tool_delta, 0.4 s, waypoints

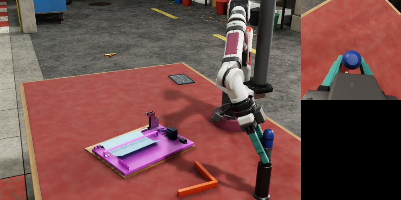R 314 555 923, 43 88 -17, -38 0 -93, 42. Camera 1456, -1 38 92, 100 2 0

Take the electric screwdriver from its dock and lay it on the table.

R498500504
